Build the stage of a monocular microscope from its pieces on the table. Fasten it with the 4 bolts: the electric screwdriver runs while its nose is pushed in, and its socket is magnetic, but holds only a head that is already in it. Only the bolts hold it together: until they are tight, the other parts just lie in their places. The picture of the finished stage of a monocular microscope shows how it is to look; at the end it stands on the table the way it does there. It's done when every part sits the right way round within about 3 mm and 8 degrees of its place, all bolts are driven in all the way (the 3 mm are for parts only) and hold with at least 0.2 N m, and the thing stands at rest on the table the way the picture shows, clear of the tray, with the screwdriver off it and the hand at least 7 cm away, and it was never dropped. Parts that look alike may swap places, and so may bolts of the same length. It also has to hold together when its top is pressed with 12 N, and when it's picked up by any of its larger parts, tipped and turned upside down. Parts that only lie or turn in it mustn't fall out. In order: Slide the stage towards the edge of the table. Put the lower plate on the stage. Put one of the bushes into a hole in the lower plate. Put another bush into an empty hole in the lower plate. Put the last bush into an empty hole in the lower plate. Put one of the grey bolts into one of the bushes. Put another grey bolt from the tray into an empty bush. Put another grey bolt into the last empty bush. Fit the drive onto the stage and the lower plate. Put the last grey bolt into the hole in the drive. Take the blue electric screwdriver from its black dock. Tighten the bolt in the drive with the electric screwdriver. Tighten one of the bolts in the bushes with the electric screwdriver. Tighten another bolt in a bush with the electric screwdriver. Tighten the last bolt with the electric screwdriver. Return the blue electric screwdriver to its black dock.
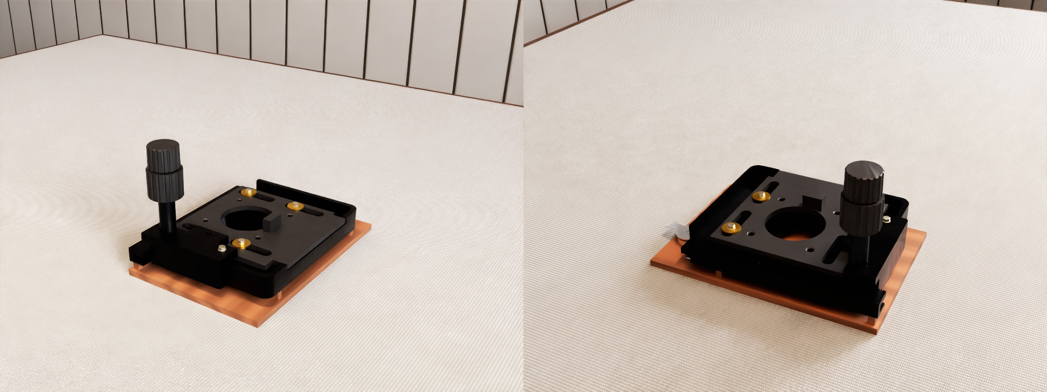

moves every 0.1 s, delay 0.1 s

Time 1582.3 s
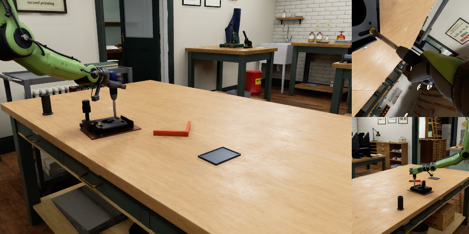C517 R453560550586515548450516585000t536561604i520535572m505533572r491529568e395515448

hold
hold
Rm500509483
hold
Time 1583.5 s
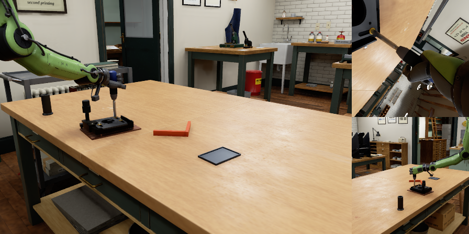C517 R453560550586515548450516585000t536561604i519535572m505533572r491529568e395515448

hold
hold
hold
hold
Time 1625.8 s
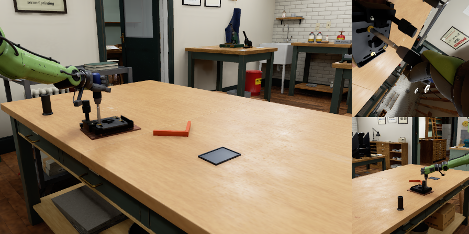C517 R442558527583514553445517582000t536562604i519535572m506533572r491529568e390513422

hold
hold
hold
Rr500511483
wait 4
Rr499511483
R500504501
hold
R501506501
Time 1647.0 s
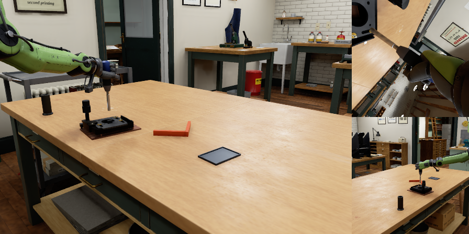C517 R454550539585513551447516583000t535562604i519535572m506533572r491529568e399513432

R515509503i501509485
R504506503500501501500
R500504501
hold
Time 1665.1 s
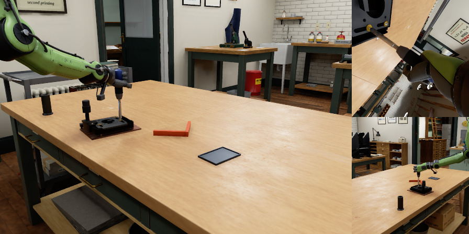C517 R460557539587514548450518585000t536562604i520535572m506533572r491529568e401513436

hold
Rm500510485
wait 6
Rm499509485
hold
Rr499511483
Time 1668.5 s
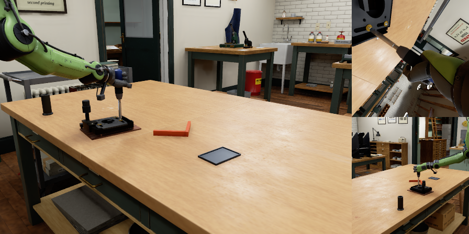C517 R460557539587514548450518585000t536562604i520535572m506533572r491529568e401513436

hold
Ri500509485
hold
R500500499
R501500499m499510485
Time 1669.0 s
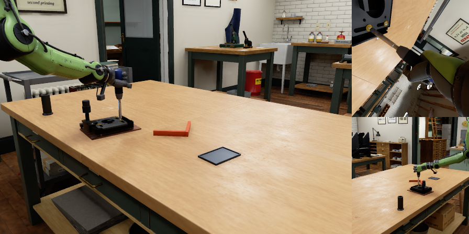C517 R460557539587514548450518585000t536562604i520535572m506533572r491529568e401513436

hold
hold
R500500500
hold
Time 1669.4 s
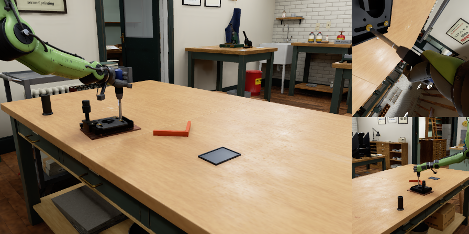C517 R461557539587514548450518585000t536562604i520535572m505533572r491529568e401513436

R500500500500500500500
Rm500510485
hold
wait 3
Rm501510485
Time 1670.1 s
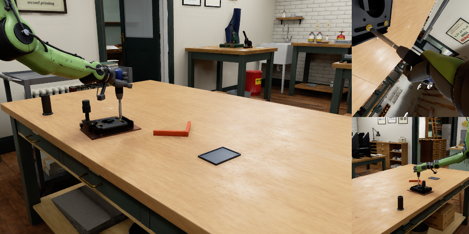C517 R461557539587514548450517585000t536562604i520535572m505533572r491529568e401513437

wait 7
Rm500510485
hold
hold
hold
hold
hold
hold
Rr498511483
hold
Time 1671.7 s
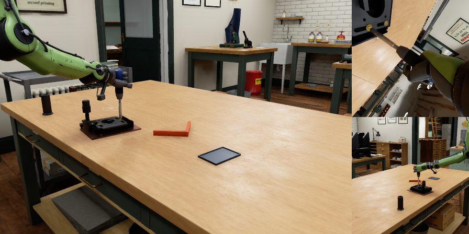C517 R461557539587514548450517585000t536562604i520535572m506533572r491529568e401513437

Rm499510485
Rr499511483
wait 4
Rm500510485
Rr500511483
hold
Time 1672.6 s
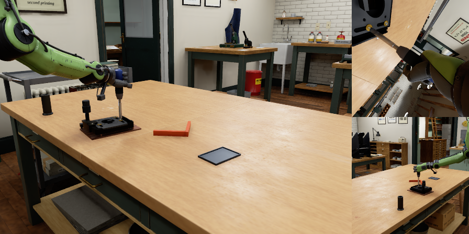C517 R461557539587515548450517585000t536562604i520535572m505533572r491529568e401513437

Rm501510485
hold
hold
hold
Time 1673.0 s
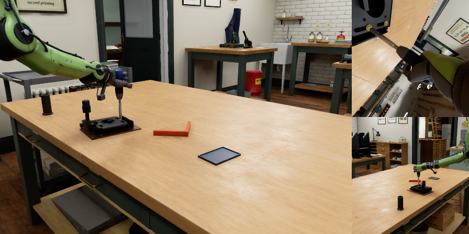C517 R461557539587514548450517585000t536562604i520535572m506533572r491529568e401513437

hold
hold
hold
Rr499511483
hold
hold
hold
Rm500509485
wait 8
Rm499510485
hold
hold
hold
hold
hold
Rm500510485
hold
hold
hold
Rm501510485
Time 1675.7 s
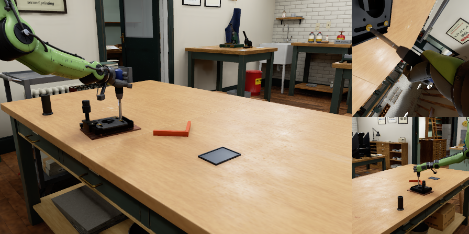C517 R461557539587514548450517585000t536562604i520535572m505533572r491529568e401513437

hold
hold
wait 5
R499499500
R498498500m500510485
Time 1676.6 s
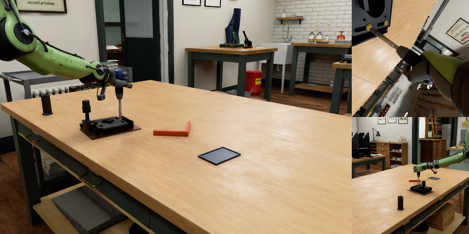C517 R461557539587514548450518585000t536562604i520535572m506533572r491529568e401513436

R498497500
R498497501
R497498501
hold
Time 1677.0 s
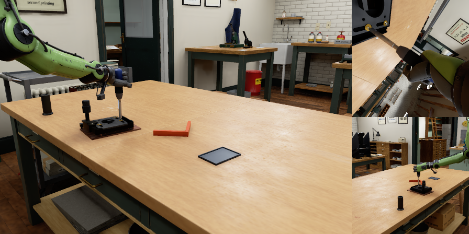C517 R460556539586514548450518585000t536562604i520535572m506533572r491529568e401513436

hold
hold
hold
hold
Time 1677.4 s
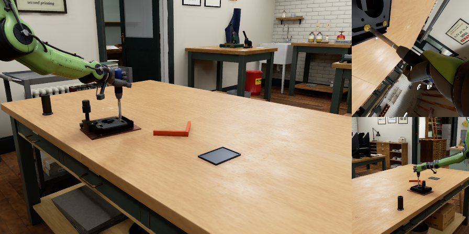C517 R460556540586514548450518585000t536562604i520535572m506533572r491529568e400513437

hold
Rm499510485
hold
hold
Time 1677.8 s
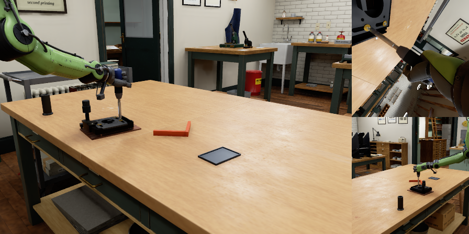C517 R460556540586514548450518585000t536562604i520535572m505533572r491529568e400513437

Ri500510486
hold
hold
Rm500509485
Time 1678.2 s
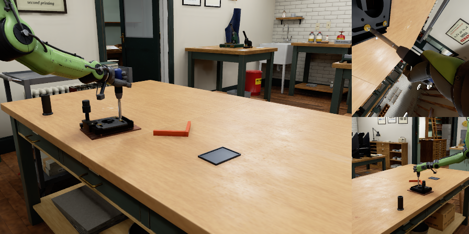C517 R460556540586514548450518585000t535562604i519535572m505533572r491529568e401513437

hold
hold
Ri500509485
Rm501509485
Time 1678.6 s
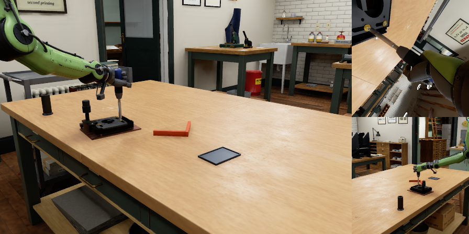C517 R460556540586514548450518585000t535562604i519535572m505533572r491529568e401513437

hold
hold
hold
hold
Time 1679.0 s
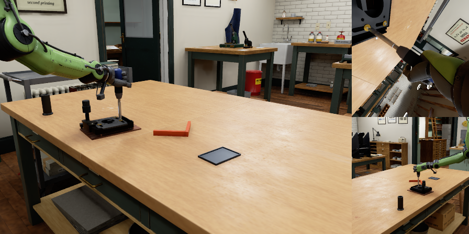C517 R460556540586514548450518585000t535562604i519535572m506533572r491529568e401513437

hold
hold
hold
hold
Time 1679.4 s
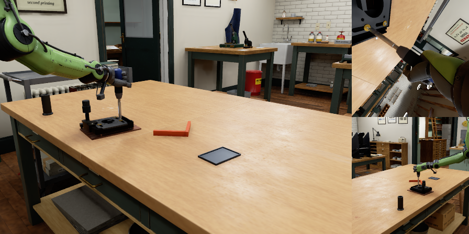C517 R460556540586514548450518585000t535562604i519535572m506533572r491529568e401513437

hold
hold
hold
Rm500510485
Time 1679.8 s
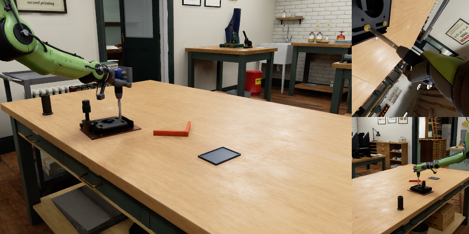C517 R460556540586514548450518585000t535562604i519535572m506533572r491529568e401513437

hold
hold
hold
Ri501509485
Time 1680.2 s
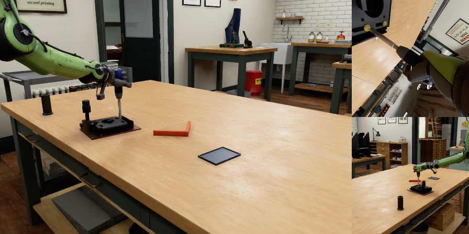C517 R460556540586514548450518585000t535562604i519535572m506533572r491529568e401513437

hold
hold
hold
Ri500509485
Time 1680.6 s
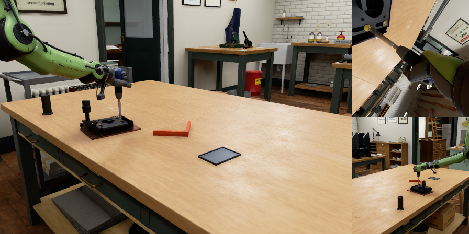C517 R460556540586514548450518585000t536562604i520535572m506533572r491529568e401513437

hold
hold
hold
hold
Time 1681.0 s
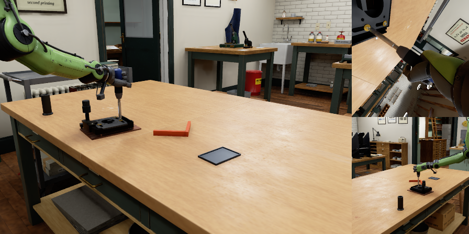C517 R460556540586514548450518585000t536562604i520535572m506533572r491529568e401513437

hold
hold
Rm499509485
hold
hold
hold
hold
hold
Rm500510485
hold
hold
hold
hold
Rm501510485
hold
hold
hold
hold
hold
hold
Ri500509484
hold
hold
Rm500510485
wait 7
R500499498
Ri500509485m499510485
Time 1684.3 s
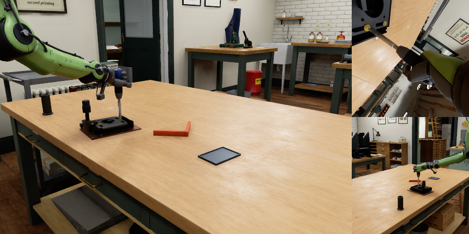C517 R460556540586514548450518585000t536562604i520535572m506533572r491529568e401513436

hold
R499500499
hold
R498501500
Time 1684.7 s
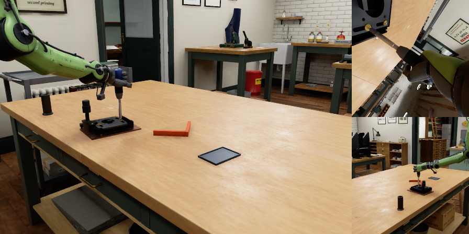C517 R460557539586514548450518585000t536562604i520535572m505533572r491529568e401513436

R499500500
R500500499m500510485
R501500499
hold
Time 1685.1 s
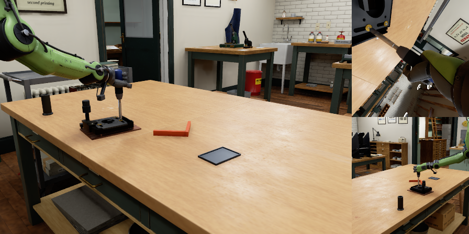C517 R461557539587514548450518585000t536562604i520535572m505533572r491529568e401513437

hold
R500499500
Rm501510485
hold
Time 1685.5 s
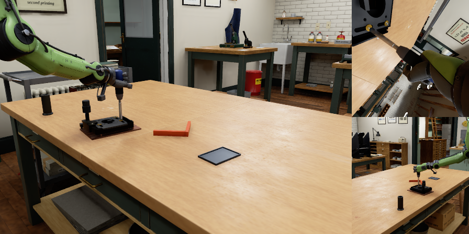C517 R461557539587514548450518585000t536562604i520535572m505533572r491529568e401513437

hold
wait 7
Rm500509485
hold
hold
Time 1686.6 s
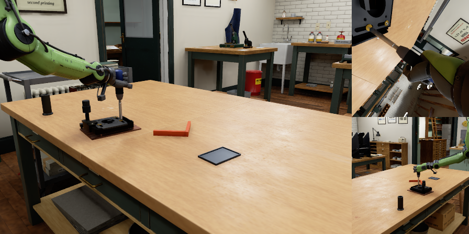C517 R461557539587514548450518585000t536562604i520535572m506533572r491529568e401513437

hold
hold
hold
hold
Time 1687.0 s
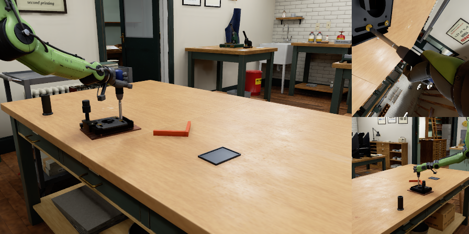C517 R461557539587514548450518585000t536562604i520535572m506533572r491529568e401513437

hold
hold
hold
Rm499510485
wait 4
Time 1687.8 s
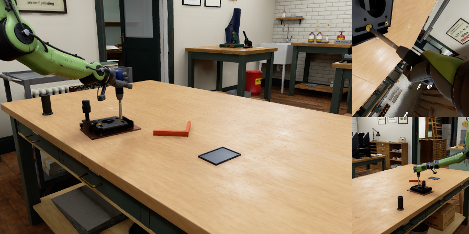C517 R461557539587514548450518585000t536562604i520535572m505533572r491529568e401513437

Rm500510485
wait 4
Rm501510485
hold
hold
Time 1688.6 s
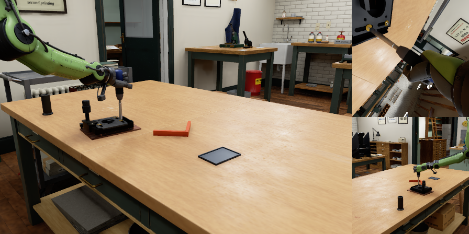C517 R461557539587514548450518585000t536562604i520535572m506533572r491529568e401513437

hold
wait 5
R498500499m500510485
hold
hold
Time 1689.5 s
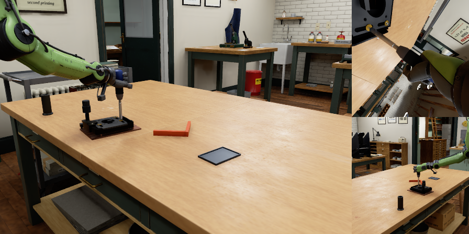C517 R461557539587514548450518585000t536562604i520535572m506533572r491529568e401513437

R499501500
R499502500
R500503499
hold
R501503500
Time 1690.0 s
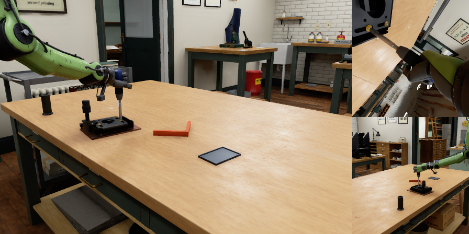C517 R461557539587514548450518585000t536562604i520535572m506533572r491529568e401513437

hold
Ri501509485
R500503500
R501504500
hold
R500504501
hold
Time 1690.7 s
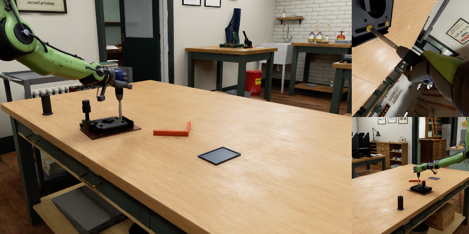C517 R461558539587514548450518585000t536562604i520535572m506533572r491529568e401513437

R501504500
hold
R501504500i500509485
R501505500
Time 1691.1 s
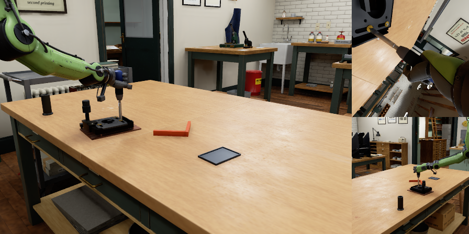C517 R461558539587514548450518585000t536562604i520535572m506533572r491529568e401513438

hold
hold
hold
hold
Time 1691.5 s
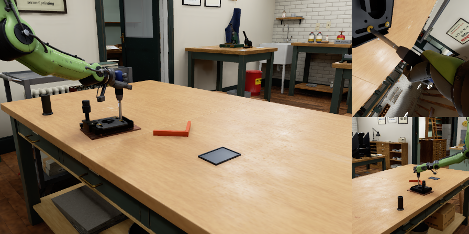C517 R460558539587514548450518585000t536562604i520535572m505533572r491529568e401513438

R501504500m500510485
hold
hold
hold
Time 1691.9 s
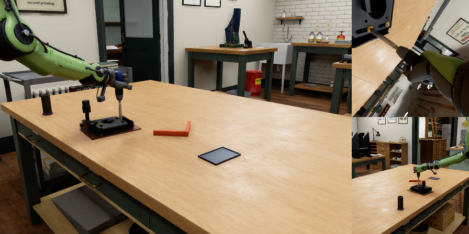C517 R460558539587514548450518585000t536562604i520535572m505533572r491529568e401513438

hold
hold
hold
hold
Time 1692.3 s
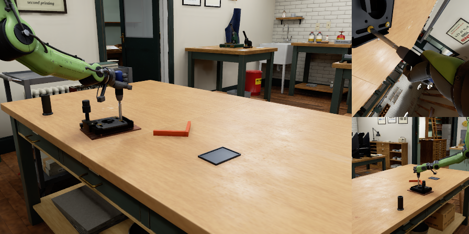C517 R460558539587514548450518585000t536562604i520535572m505533572r491529568e401513438

hold
hold
hold
hold
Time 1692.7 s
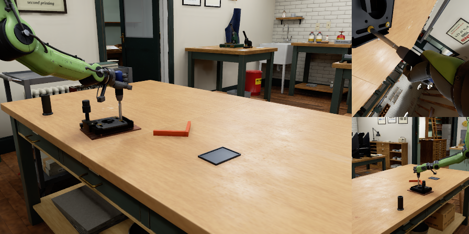C517 R461558539587514548450518585000t536562604i520535572m505533572r491529568e401513438

hold
hold
hold
hold
hold
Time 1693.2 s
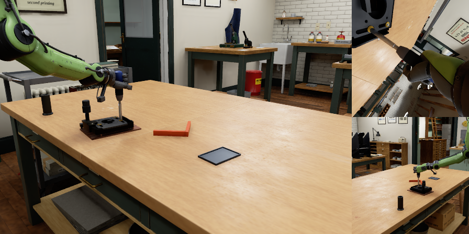C517 R461558539587514548450518585000t536562604i520535572m505533572r491529568e401513438

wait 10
Ri500509486
hold
hold
hold
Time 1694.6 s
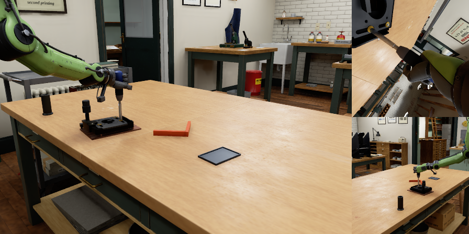C517 R461558539587514548450518585000t535562604i519535572m505533572r491529568e401513438

hold
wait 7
Ri501509485
hold
R502504500
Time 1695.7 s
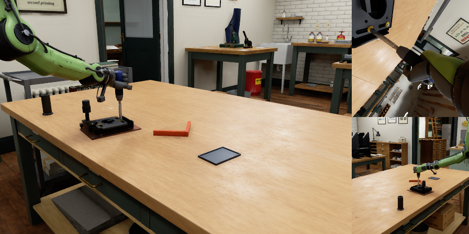C517 R461558539587514548450518585000t536562604i520535572m505533572r491529568e401513438

R502505500m501510485
R502506500
R502507501500500500500
R502508501
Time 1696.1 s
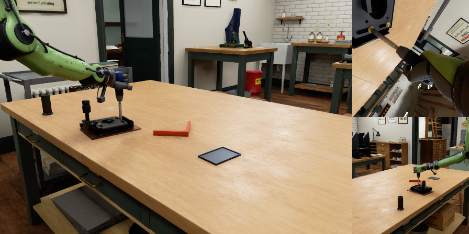C517 R461559539587514548450517585000t536562604i520535572m506533572r491529568e401513438

R502508501
R503508501499500500500
hold
hold
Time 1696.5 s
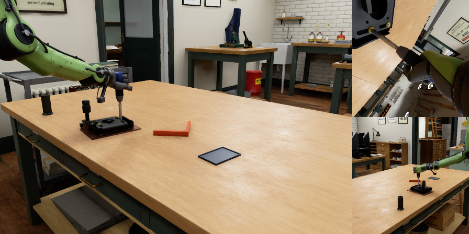C517 R461559540587515547451518585000t536562604i520535572m506533572r491529568e401513439

hold
hold
hold
Rm500510485
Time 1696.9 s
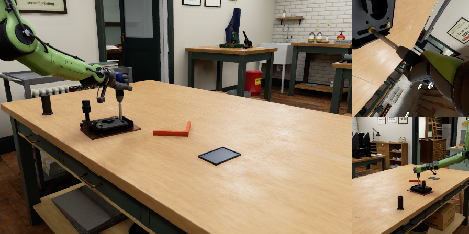C517 R461560540587515547451518585000t536562604i520535572m506533572r491529568e401513439

hold
hold
Ri500509486
hold
